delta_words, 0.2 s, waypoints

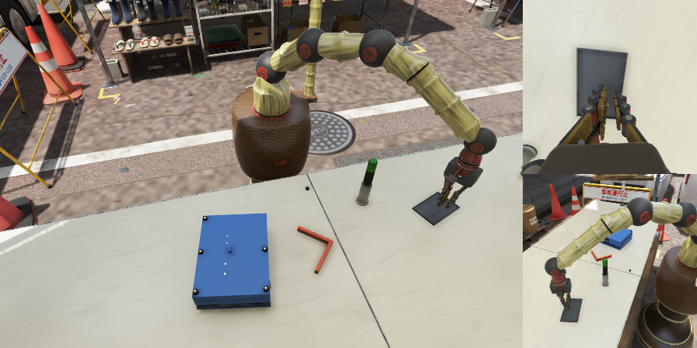R 630 901 747, 0 100 0, 65 0 -76, 11. Base. Camera 961, -3 70 71, 100 4 0

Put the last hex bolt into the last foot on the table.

R left 17 down 9 near 9 ccw 15 B500500500
